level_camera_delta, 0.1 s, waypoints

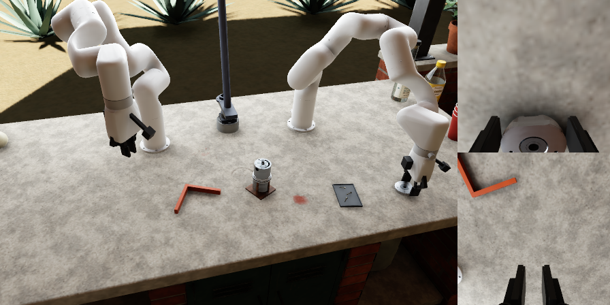R -297 660 891, 0 100 0, -50 0 -87, 17. L 662 902 998, 0 100 0, 1 0 -100, 66. Camera 930, 0 61 80, 100 0 0

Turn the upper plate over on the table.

R500500500500499500499 L500499500500500501519
